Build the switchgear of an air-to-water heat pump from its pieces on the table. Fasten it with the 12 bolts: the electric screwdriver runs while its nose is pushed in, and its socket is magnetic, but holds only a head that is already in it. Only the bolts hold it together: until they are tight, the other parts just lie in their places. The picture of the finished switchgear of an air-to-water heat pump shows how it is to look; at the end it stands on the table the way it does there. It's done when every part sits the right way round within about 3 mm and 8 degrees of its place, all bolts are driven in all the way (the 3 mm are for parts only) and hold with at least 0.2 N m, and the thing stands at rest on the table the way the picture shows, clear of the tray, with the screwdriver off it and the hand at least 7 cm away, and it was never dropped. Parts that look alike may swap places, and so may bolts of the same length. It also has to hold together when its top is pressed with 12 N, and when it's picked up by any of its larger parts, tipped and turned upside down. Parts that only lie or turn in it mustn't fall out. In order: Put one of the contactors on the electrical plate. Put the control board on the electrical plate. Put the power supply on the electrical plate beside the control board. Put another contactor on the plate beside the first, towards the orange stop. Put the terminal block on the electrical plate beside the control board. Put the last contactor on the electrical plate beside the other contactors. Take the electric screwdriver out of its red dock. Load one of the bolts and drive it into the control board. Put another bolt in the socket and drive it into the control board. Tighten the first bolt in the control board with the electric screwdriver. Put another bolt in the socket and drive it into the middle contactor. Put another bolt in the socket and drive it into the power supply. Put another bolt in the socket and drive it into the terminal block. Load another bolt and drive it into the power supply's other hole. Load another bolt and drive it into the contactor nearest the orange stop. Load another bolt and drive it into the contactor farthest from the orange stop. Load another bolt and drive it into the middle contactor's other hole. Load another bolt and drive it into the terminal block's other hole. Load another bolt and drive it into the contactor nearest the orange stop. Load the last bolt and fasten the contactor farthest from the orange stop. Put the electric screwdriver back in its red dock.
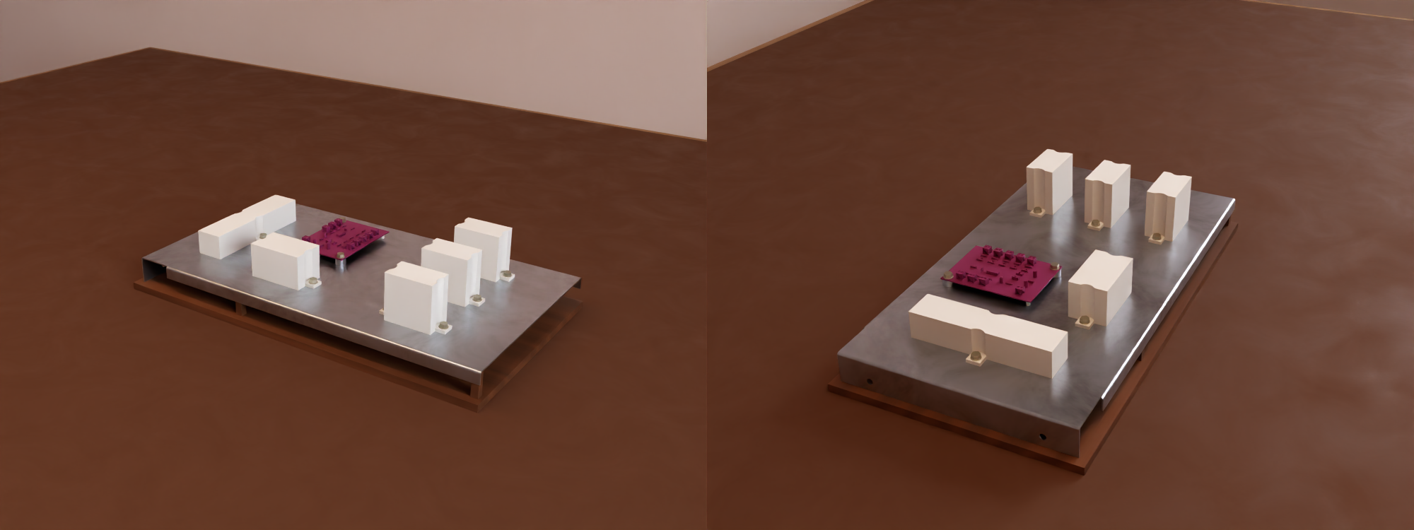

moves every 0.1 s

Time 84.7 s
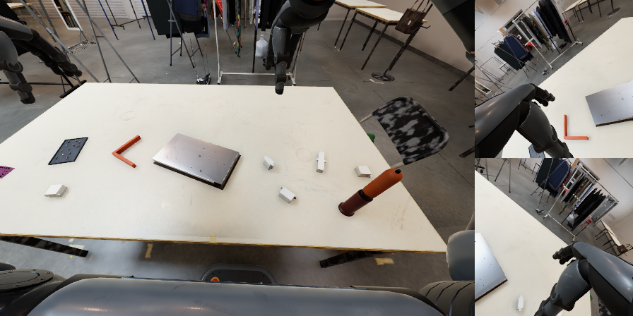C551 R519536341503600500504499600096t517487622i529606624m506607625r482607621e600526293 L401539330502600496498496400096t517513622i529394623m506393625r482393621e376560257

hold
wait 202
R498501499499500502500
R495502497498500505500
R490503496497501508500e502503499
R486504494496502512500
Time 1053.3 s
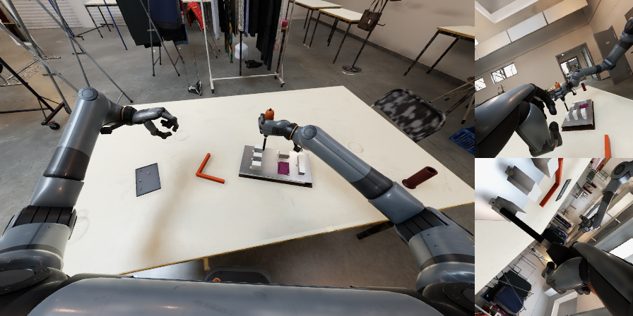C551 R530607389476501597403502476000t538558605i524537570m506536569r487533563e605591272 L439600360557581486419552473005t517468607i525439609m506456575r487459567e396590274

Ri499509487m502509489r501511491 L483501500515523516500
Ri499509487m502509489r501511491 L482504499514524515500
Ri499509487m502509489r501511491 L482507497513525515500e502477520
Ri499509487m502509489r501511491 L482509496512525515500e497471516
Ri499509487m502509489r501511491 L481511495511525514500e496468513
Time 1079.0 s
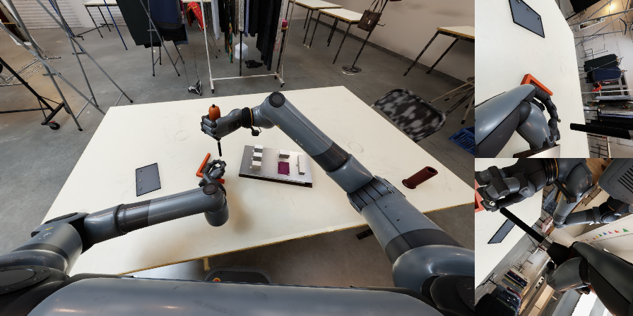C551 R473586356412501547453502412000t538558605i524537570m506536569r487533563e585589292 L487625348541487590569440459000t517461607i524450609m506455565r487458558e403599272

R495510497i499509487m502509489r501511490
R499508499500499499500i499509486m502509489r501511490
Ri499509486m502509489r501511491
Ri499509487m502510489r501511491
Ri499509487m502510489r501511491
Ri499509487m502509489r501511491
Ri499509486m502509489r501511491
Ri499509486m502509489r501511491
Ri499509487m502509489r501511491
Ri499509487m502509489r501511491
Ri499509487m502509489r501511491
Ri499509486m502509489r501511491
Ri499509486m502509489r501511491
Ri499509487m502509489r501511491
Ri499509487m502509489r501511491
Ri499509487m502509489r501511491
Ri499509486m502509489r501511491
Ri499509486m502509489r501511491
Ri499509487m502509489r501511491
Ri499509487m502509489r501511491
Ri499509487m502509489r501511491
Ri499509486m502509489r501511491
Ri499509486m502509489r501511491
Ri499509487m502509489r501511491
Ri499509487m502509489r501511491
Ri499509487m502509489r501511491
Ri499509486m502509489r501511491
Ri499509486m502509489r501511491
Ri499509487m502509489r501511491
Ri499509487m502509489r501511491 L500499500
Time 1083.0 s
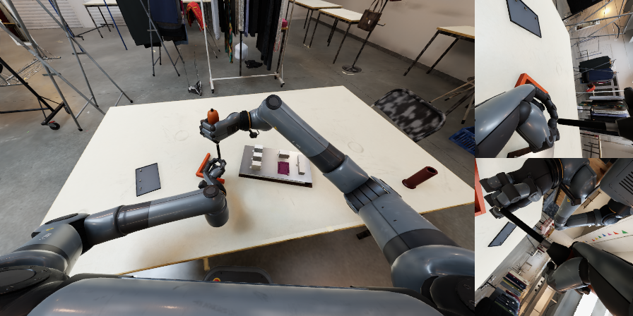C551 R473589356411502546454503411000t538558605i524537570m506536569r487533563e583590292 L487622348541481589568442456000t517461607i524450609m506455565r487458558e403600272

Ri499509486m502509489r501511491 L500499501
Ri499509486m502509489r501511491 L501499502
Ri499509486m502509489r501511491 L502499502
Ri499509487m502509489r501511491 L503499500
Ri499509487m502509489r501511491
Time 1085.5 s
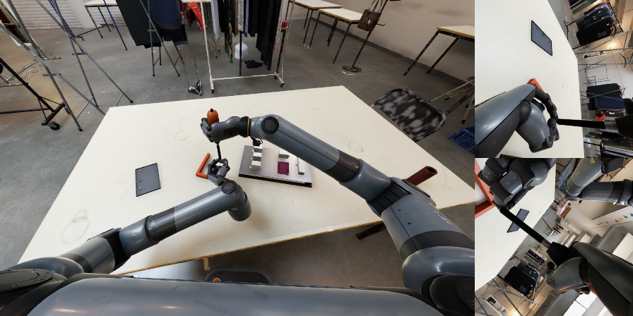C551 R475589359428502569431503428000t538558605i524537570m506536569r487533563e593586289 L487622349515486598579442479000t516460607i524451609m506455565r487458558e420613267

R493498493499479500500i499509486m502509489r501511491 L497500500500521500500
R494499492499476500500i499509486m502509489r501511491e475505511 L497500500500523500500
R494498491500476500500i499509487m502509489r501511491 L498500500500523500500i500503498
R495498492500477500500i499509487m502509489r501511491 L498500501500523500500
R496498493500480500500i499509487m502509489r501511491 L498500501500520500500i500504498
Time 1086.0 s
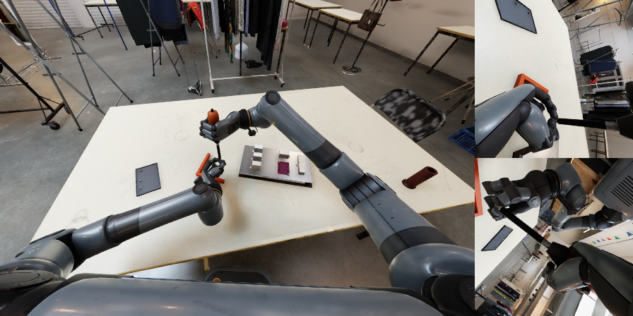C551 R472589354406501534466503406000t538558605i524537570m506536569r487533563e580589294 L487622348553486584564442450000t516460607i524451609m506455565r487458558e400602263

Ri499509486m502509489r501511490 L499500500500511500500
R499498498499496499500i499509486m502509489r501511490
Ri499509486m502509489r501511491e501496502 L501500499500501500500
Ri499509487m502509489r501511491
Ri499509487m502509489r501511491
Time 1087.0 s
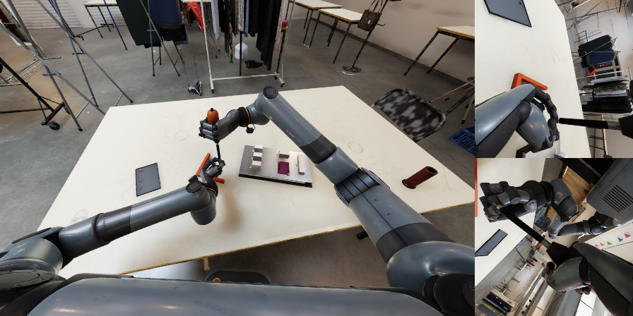C551 R471588354404501528472502404000t538558605i524537570m506536569r487533563e577587296 L487622348558486580561442446000t516460607i524451609m506455566r487458558e396598263

Ri499509486m502509489r501511491 L501504499500492500500i500502498m500501502r500501502
Ri499509486m502509489r501511491 L501505498500489500500m500501503r500501502
Ri499509487m502509489r501511491 L501505498500487500500t501499500i500500499r500501502
Ri499509487m502509489r501511491 L501506499500486500500i500502499m500500502
Ri499509486m502509489r501511491 L501506500500487500500
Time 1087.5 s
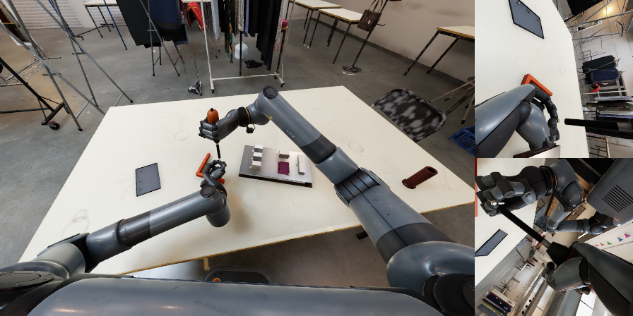C551 R471588354404501528472502404000t538558605i524537570m506536569r487533563e577587296 L487625348539486591571442461000t516460607i524451609m506456569r487459561e406607262

Ri499509486m502509489r501511491 L501504499500491500500r500500501
Ri499509486m502509489r501511491 Lm500500501
Ri499509487m502509489r501511491
Ri499509487m502509489r501511491 L500500500
Ri499509487m502509489r501511491
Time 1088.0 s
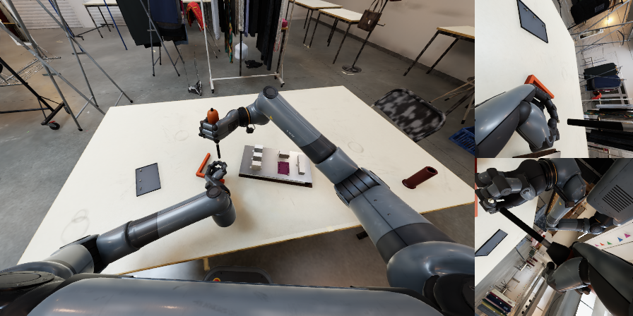C551 R471588354404501528472502404000t538558605i524537570m506536569r487533563e577587296 L487626348534486593573442465000t516460607i524451609m506456570r487459562e410610262

Ri499509486m502509489r501511491
Ri499509486m502509489r501511491
Ri499509486m502509489r501511491
Ri499509487m502509489r501511491
Ri499509487m502509489r501511491
Ri499509486m502509489r501511491 Lr500500501
Ri499509486m502509489r501511491
Ri499509487m502509489r501511491
Ri499509487m502509489r501511491
Ri499509486m502509489r501511491
Ri499509486m502509489r501511491
Ri499509487m502509489r501511491
Ri499509487m502509489r501511491
Ri499509486m502509489r501511491
Ri499509486m502509488r501511491
Ri499509487m502509488r501511491
Ri499509487m502509489r501511491
Ri499509487m502509489r501511491
Ri499509486m502509489r501511491
Ri499509486m502509489r501511491
Ri499509487m502509489r501511491
Ri499509487m502509489r501511491
Ri499509487m502509489r501511491
Ri499509486m502509489r501511491
Ri499509486m502509489r501511491
Ri499509487m502509489r501511491
Ri499509487m502509489r501511491
Ri499509486m502509489r501511491 Lt501498499i500503498
Ri499509486m502509489r501511491 L500498500500503499500t502496498i500504497m500500498r500500498
Ri499509487m502509489r501511491 L500496499500506498500m500500497r500500497
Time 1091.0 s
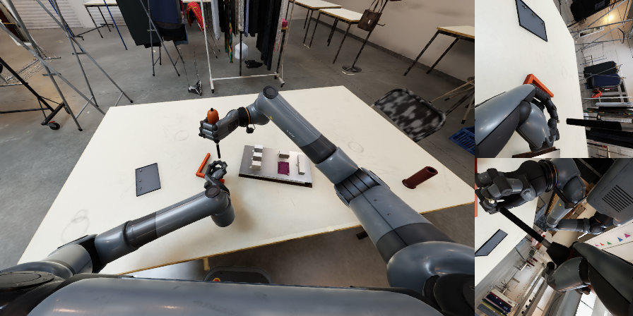C551 R471588354404501528472502404000t538558605i524537569m506536569r487533563e577587296 L487625348536486592571441463000t516460607i524451609m506456569r487459562e409609262

Ri499509487m502509489r501511491 L499495499500509497500m500500497
Ri499509487m502509489r501511491 L500494499501511496500t501497499i500502498m500499498r500499498e480485501
Ri499509486m502509489r501511491 L500494500501512496500
Ri499509486m502509489r501511491 L500494501500512496500i500504497r500499499
Ri499509487m502509489r501511491 L500495501500510497500m500500499r500500499
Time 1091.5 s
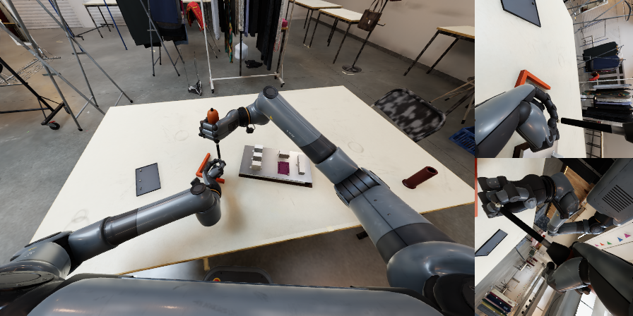C551 R471588354404501528472502404000t538558605i524537569m506536569r487533563e577587296 L488622348553482583558437449000t516460607i524451609m506455567r487458559e399602262

Ri499509487m502509489r501511491 L500496500500507497500r500500499
Ri499509486m502509489r501511491 L500497500500504499500i500503498m500500499
Ri499509486m502509489r501511491 L500497500500502500500
Ri499509487m502509489r501511491 L499498500
Ri499509487m502509489r501511491 L498499499i500505497
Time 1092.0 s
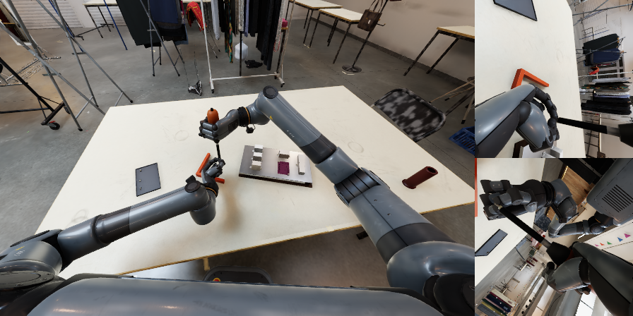C551 R471588354404501528472502404000t538558605i524537570m506536569r487533563e577587296 L487621347557481580554436446000t516460607i524451609m506455566r487458559e396599262

Ri499509486m502509489r501511491 L497499499i500503498
Ri499509486m502509489r501511491 L498498500
Ri499509487m502509489r501511491 L500499501
Ri499509487m502509489r501511491 L501499502i500504497
Ri499509486m502509489r501511491 L502499502i500502498
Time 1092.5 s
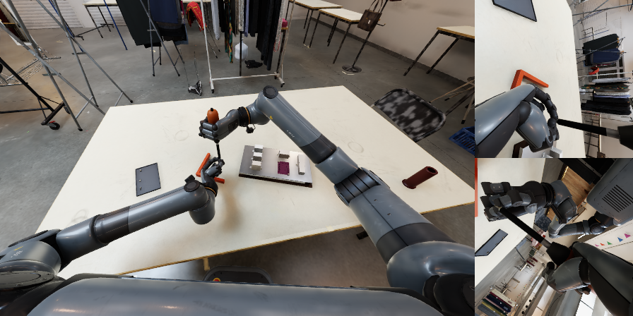C551 R471588354404502528472503404000t538558605i524537570m506536569r487533563e577587296 L487621348557481580554436446000t516460607i524451609m506455566r487458559e396598262

Ri499509486m502509489r501511491 L502499500m500500501
Ri499509487m502509489r501511491 Li500504498
R500500499i499509487m502509489r501511491 L501500498500499500500m500500499
Ri499509487m502509489r501511491 L500500498500496500500m500500499
R500500500500502500500i499509487m502509489r501511491 L500500499500493500500
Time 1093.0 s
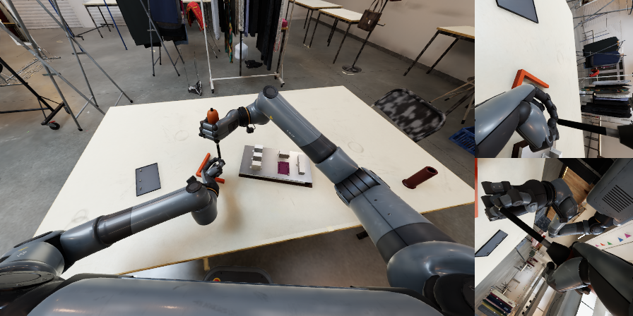C551 R471588354404502528472503404000t538558605i524537570m506536569r487533563e577587296 L487621348554481582556436448000t516459607i524451609m506455565r487458558e397600262

R501499504500509500500i499509487m502509489r501511491 L500499499499490501500t502497498
R503499507500517500500i499509487m502509489r501511491 L501499498498488501500i500504497
R504499508500521500500i499509487m502509489r501511491e524504486 L502499498498483501500
R505500508500523500500i499509487m502509489r501511491 L503499498498479501500
R506500507501524500500i499509487m502509489r501511491 L503499499498477500500e541522507
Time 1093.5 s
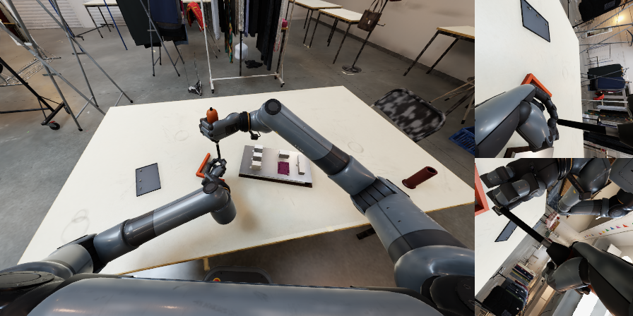C551 R473588358419503559441502419000t538558605i524537570m506536569r487533563e586589291 L487621349527485595570435469000t516459607i524451609m506455565r487458558e409609262

R506500506501522500500i499509487m502509489r501511491 L503499499498477500500
R505500505501517500500i499509487m502509489r501511491e521482498 L503499500499482500500
R504499502501510500500i499509487m502509489r501511491 L502499500500490500500e523510496
R499499498500496500500i499509487m502509489r501511491 L499499499500504500500e498505486
R494499494500482500500i499509486m502509489r501511491 L497500498500517500500
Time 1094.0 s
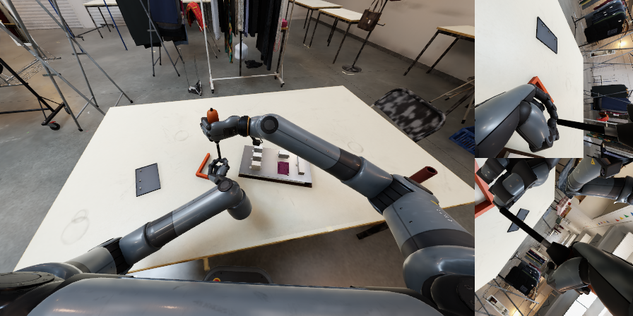C551 R475589359428503569431503428000t538558605i524537570m506536569r487533563e593585290 L487621349514486598573435480000t516460607i524451609m506455565r487458558e421616262

R492498492500476501500i499509486m502510489r501511491 L496500499500523500500
R492498492500475501500i499509487m502510489r501511491 L497499500500525500500
R494498491500475500500i499509487m502509489r501511491e474497516 L498499500500525500500
R496497490500476500500i499509487m502509489r501511491 L499499500500524500500
R496497490500477500500i499509487m502509489r501511491 L498499500500523500500e464465502
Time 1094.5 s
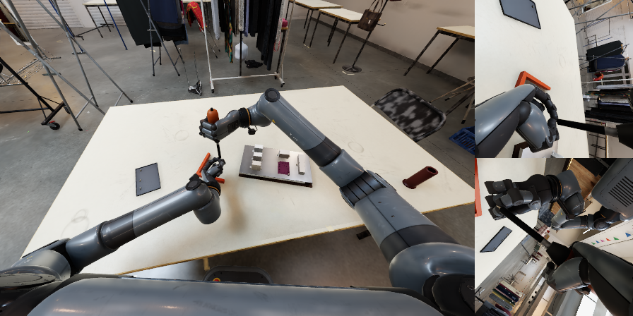C551 R472588354405502532468503405000t538558605i524537570m506536569r487533563e580588295 L487620347555486583558435451000t516460607i524451609m506455565r487458558e400604258

R496498490500478500500i499509487m502509489r501511491 L498499500500521500500
R497498492500482500500i499509487m502509489r501511491 L498499501500516500500
R498499496500489500500i499509487m502509489r501511491e482497507 L499500501500510500500
R500499501500504500500i499509487m502509489r501511491 L501499499500496501500
R501499507500518500500i499509487m502509489r501511491 L502498498500482501500
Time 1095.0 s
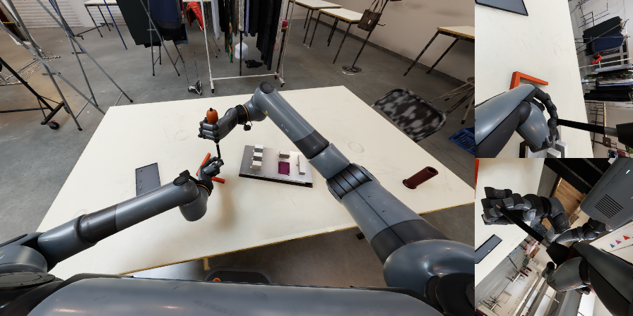C551 R471588353402503520480502402000t538558605i524537570m506536569r487533563e572586298 L487621347564486575552435444000t516460607i524451609m506455565r487458558e392595259

R505498508500524500500i499509487m502509489r501511491 L504498498500475500500
R506499507501524501500i499509487m502509489r501511491 L504499498500475500500
R504500504501515501500i499509486m502509489r501511491 L502499499500484500500
R501500502i499509486m502509489r501511491
Ri499509487m502509489r501511491 L498499500
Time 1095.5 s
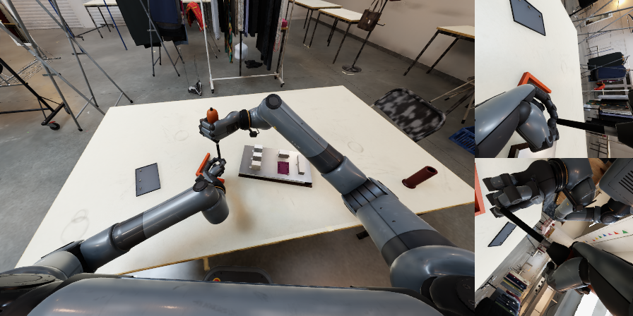C551 R472588356411502546454503411000t538558605i524537570m506537569r487533563e582591292 L487620348541486590565435460000t516460607i524451609m506455565r487458558e405608258

Ri499509487m502509489r501511491
Ri499509486m502509489r501511491 L500499499
Ri499509486m502509489r501511491 Lt502497499
Ri499509486m502509489r501511491 L500500499t502498499i500504498
Ri499509486m502509489r501511491 L499501499500499500500i500503498m500500501r500500501
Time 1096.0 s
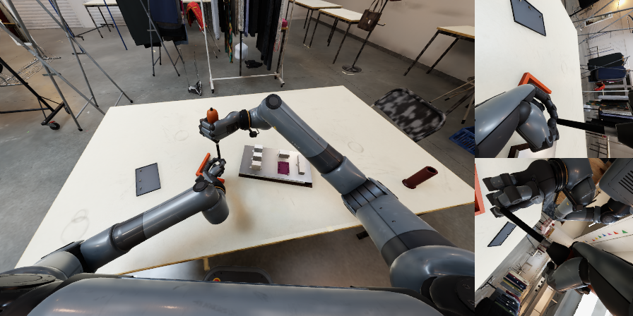C551 R472588356411502546454502411000t538558605i524537570m506537569r487533563e582591291 L487620348541486590565435460000t516460607i524451609m506455565r487458559e405608258

Ri499509486m502509489r501511491 L500503499500496500500m500500502
Ri499509486m502509489r501511491 L501504499500492500500m500501503r500500502e513507502
Ri499509487m502509489r501511491 L501506499500489500500t501498499r500501502
Ri499509487m502509489r501511491 L501508499500487500500t501499499i500500499m500500502r500501502
Ri499509486m502509489r501511491 L501509499500486500500i500502498m500500502r500501502
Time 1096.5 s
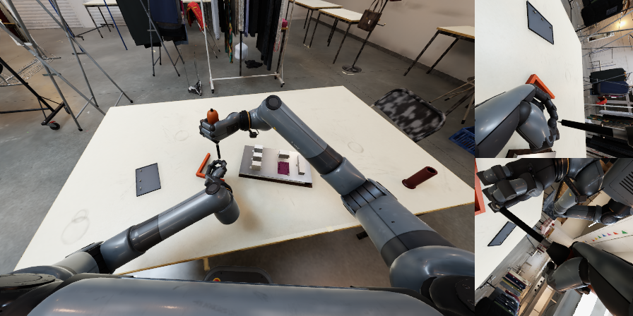C551 R472588356411501546454503411000t538558605i524537570m506536569r487533563e582592291 L487624349524486596571435473000t517460607i524451608m506456569r487459561e413613258

Ri499509486m502509489r501511491 L501507499500487500500t501499500i500500499
R500499499i499509486m502509489r501511491 L501504499500491500500r500500501
Ri499509487m502509489r501511491
Ri499509487m502509489r501511491 Li500501500
Ri499509486m502509489r501511491 L500500500
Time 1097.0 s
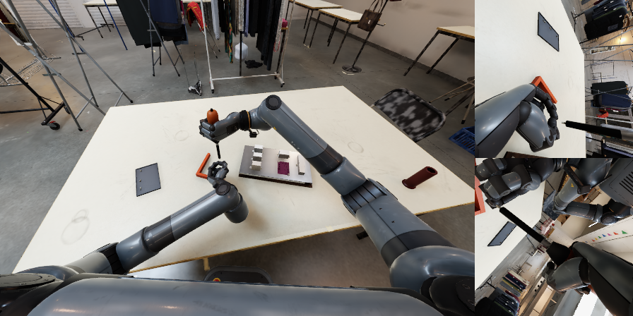C551 R472588356411501546454503411000t538558605i524537570m506536569r487533563e582592291 L487625349514486598573435480000t517459607i524450608m506456570r487459563e421616259

Ri499509486m502509489r501511491
Ri499509486m502509489r501511491 Lm500500501
Ri499509487m502509489r501511491
Ri499509487m502509489r501511491
Ri499509486m502509489r501511491
Ri499509486m502509489r501511491
Ri499509486m502509489r501511491
Ri499509487m502509489r501511491
Ri499509487m502509489r501511491
Ri499509486m502509489r501511491
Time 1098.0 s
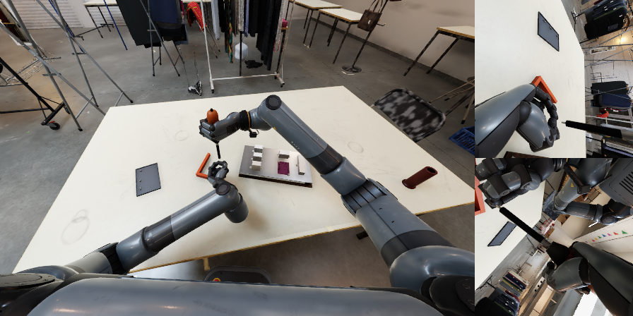C551 R472588356411501546454503411000t538558605i524537570m506536569r487533563e582592291 L487625349514486598573435480000t517459607i524451608m506456571r487459563e421616259

Ri499509486m502509489r501511491
Ri499509486m502509489r501511491
Ri499509487m502509489r501511491
Ri499509487m502509489r501511491
Ri499509486m502509489r501511491
Ri499509486m502509489r501511490
Ri499509486m502509489r501511490
Ri499509487m502509489r501511491
Ri499509487m502509489r501511491
Ri499509487m502509489r501511491
Ri499509486m502509489r501511491
Ri499509486m502509489r501511491
Ri499509486m502509489r501511491
Ri499509487m502509489r501511491
Ri499509487m502509489r501511491
Ri499509487m502509489r501511491
Ri499509486m502509489r501511491
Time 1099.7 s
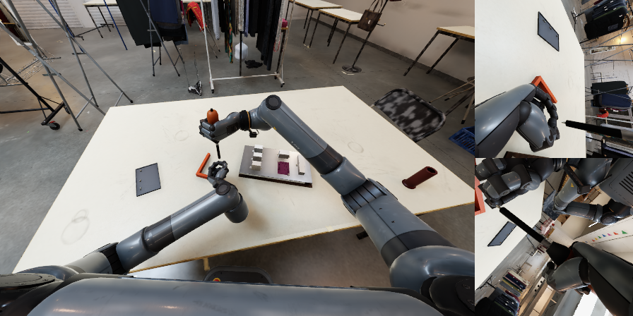C551 R472588356411501546454503411000t538558605i524537570m506536569r487533563e582592291 L487625349514486598573435480000t517459607i524451608m506456571r487459563e421616259

Ri499509486m502509489r501511491
Ri499509486m502509489r501511491
Ri499509487m502509489r501511491
Ri499509487m502509489r501511491
Ri499509486m502509489r501511491
Ri499509486m502509489r501511491
Ri499509487m502509489r501511491
Ri499509487m502509489r501511491
Ri499509486m502509489r501511491
Ri499509486m502509489r501511491
Ri499509487m502509489r501511491
Ri499509487m502509489r501511491
Ri499509486m502509489r501511491
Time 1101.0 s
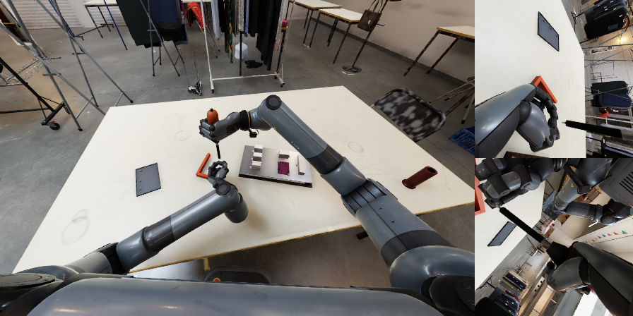C551 R472588356411501546454503411000t538558605i524537570m506536569r487533563e582592291 L487625349514486598573435480000t517459607i524451608m506456571r487459563e421616259

Ri499509486m502509489r501511491
Ri499509486m502509489r501511491
Ri499509487m502509489r501511491
Ri499509487m502509489r501511491
Ri499509487m502509489r501511491
Ri499509486m502509489r501511491
Ri499509486m502509489r501511491
Ri499509486m502509489r501511491
Ri499509487m502509489r501511491
Ri499509487m502509489r501511491
Ri499509486m502509489r501511491
Ri499509486m502509489r501511491
Ri499509487m502509489r501511491
Ri499509487m502509489r501511491
Ri499509486m502509489r501511491
Ri499509486m502509489r501511491
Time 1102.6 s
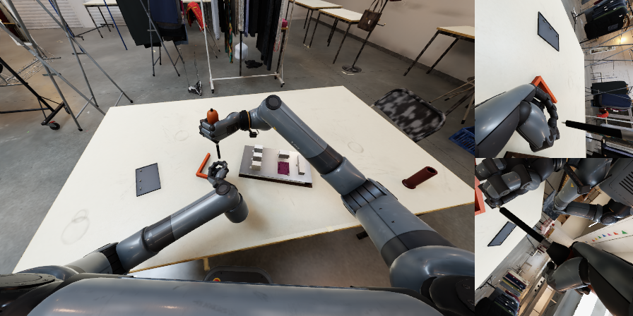C551 R472588356411501546454503411000t538558605i524537569m506536569r487533563e582592291 L487625349514486598573435480000t517459607i524451608m506456571r487459563e421616259

Ri499509487m502509489r501511491
Ri499509487m502509489r501511491
R500497500i499509486m502509489r501511491 L498499499499500501500i500500499
R501492500499500499500i499509486m502509489r501511491 L494496497498499503500t500503500i500496500m500500502r500500502
R504487500498502495500i499509486m502509489r501511491 L487493496497498505500t500507501i501491501m500500503r500500503
R510483501496506486500i499509487m502509489r501511491 L479489494494496508500t500508501i501490501m500500504r500500504e488495501
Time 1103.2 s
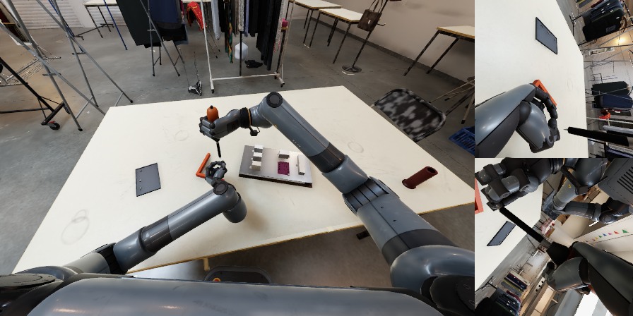C551 R473586356412504547453503412000t538558605i524537569m506536569r487533563e583590292 L484624348513489599576437483000t517462607i525446609m506456573r487459564e419616258

R515480502493509479500i499509487m502509489r501511491 L471484492492495512500t500506500m500500502e488496495
R518480504492511475500i499509486m502509488r501511491 L464478489490494515500e492502479
R519482505491512472500i499509486m502509488r501511491 L457478487487493517500e497506468
R519482505491513472500i499509486m502509489r501511491 L455482486485492517500e503508465
R519483505492515472500i499509487m502509489r501511491 L455486486482492516500e509508465
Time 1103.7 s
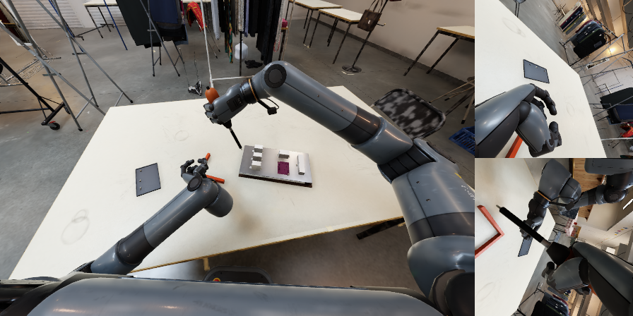C551 R484576358435547559440516421000t538558605i524537569m506536569r487533563e593563300 L464616343502514599591459504004t517468607i525440609m506457575r487459567e415617247

R520486505493518473500i499509487m502509489r501511491 L455490485479493515500e513509467
R521489505495520475500i499509486m502509489r501511491 L455495485477493513500e518509469
R521492505498522477500i499509486m502509489r501511491 L455500487476493512500e524509474
R520494506500525479500i499509486m502509489r501511491 L456504489474494510500e529508480
R519498506503526481500i499509487m502509489r501511491e489480504 L458507489473496507500e533509486
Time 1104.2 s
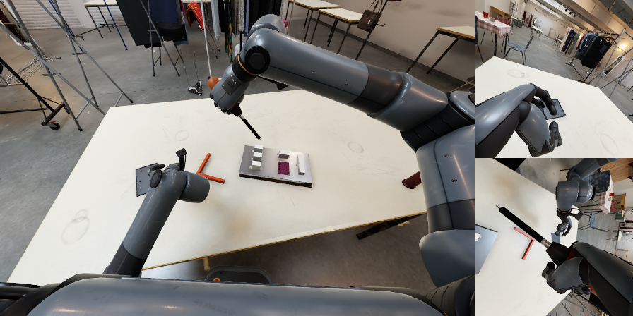C551 R497570360488570571427541446000t538558605i524537570m506536569r487533563e590542303 L439617335484554583596488526004t517468607i525440609m506457575r487459567e426621232

R518501506506526484500i499509487m502509489r501511491 L460510490473497505500e527507495
R518503505508527486500i499509486m502509489r501511491 L462514491472497503500
R519505505511527488500i499509486m502509489r501511491 L462517492471498501500
R520508505514527491500i499509486m502509489r501511491 L462519494472499499500
R520511506516526494500i499509487m502509489r501511491 L463520494472500498500
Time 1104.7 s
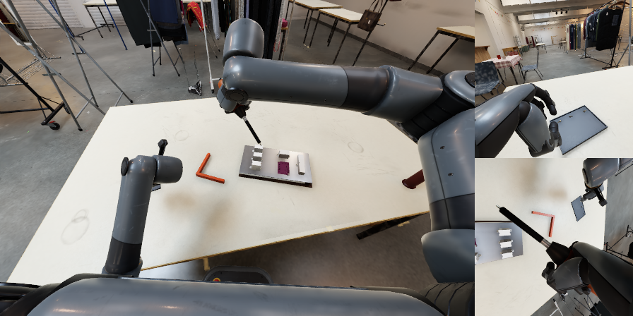C551 R508571362540553574424565495000t538558605i524537570m506536569r487533563e585536304 L417627328480587544595507530004t517468607i525440609m506456575r487459567e431623235

R520514506519525497500i499509487m502509489r501511491 L465522493473500497500e500500516
R520517507521523499500i499509486m502509489r501511491 L470525494477500497500e508501512
R520519507523521501500i499509486m502509489r501511491 L480527496485500498500
R519520506524518504500i499509486m502509489r501511491 L489524498492500500500
R519520504526516505500i499509487m502509489r501511491 L495518499
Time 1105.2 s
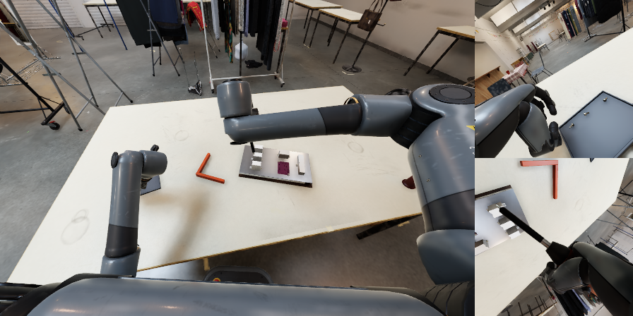C551 R518581366571525566433555551000t538558605i524537570m506536569r487533563e584542305 L404640324484598511596513527004t517468607i525440609m506457575r487459567e431623240

R520519503527515506500i499509487m502509489r501511491 L499510500
R520519503527514506500i499509486m502509489r501511491
R519520505526514506500i499509486m502509489r501511491e494523502
R517523507525513506500i499509487m502509489r501511491 L500500500e501500500
R512524505520510505500i499509487m502509489r501511491
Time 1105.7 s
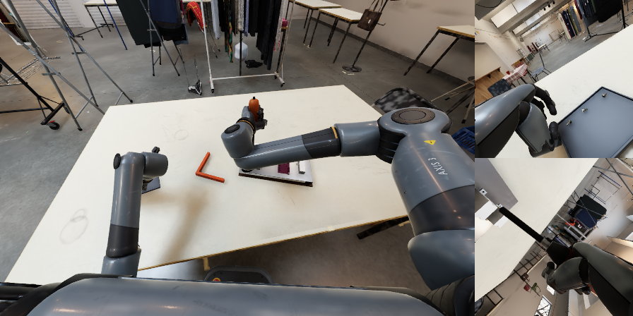C551 R528592370586504551449513585000t538558605i524537570m506536569r487533563e582554306 L404642324483598510595513527004t517468607i525440609m506457575r487459567e432623239

R506526501511505502500i499509487m502509489r501511491
R502526499i499509486m502509489r501511491
R500518500i499509486m502509489r501511491
R500513500500500501500i499509487m502509489r501511491
R500511499i499509487m502509489r501511491
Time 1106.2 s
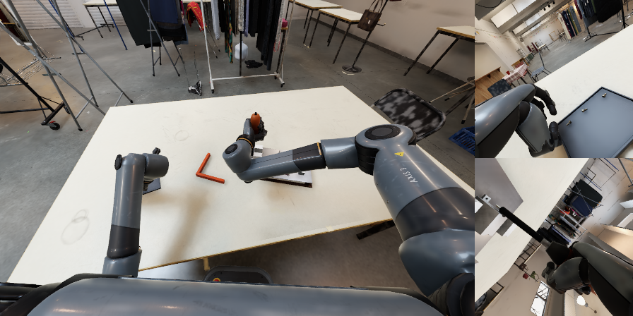C551 R529605371588500548452503588000t538558605i524537570m506536569r487533563e578562306 L404643324483598511595513527004t517468607i525440609m506457575r487459567e432623239

R500507499i499509486m502509489r501511491
Ri499509486m502509489r501511491
Ri499509487m502509489r501511491
Ri499509487m502509489r501511491
Ri499509486m502509489r501511491
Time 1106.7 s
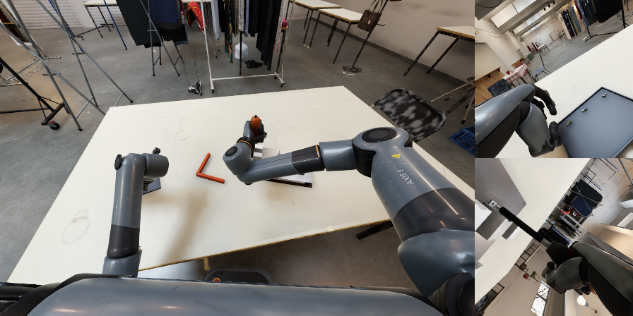C551 R529607371588500548452503588000t538558605i524537570m506536569r487533563e578564306 L404643324483598511595513527004t517468607i525440609m506456575r487459567e432623239

R500499500500500502500i499509486m502509489r501511491
Ri499509487m502509489r501511491
Ri499509487m502509489r501511491
Ri499509487m502509489r501511491
Ri499509486m502509489r501511491
Ri499509486m502509489r501511491
Ri499509486m502509489r501511491
Ri499509487m502509489r501511491
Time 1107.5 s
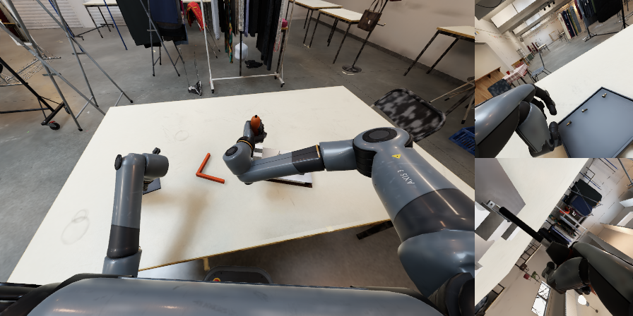C551 R529607371588501548452502588000t538558605i524537569m506536569r487533563e578564306 L404643324483598511595513527004t517468607i525440609m506457575r487459567e432623239

Ri499509487m502509489r501511491
Ri499509487m502509489r501511491
Ri499509486m502509489r501511491
Ri499509486m502509489r501511491
Ri499509486m502509489r501511492
Ri499509487m502509489r501511492
Ri499509487m502509489r501511491
Ri499509486m502509489r501511491
Ri499509486m502509489r501511491
Ri499509486m502509489r501511491
Ri499509487m502509489r501511491
Ri499509487m502509489r501511491
Ri499509486m502509489r501511491
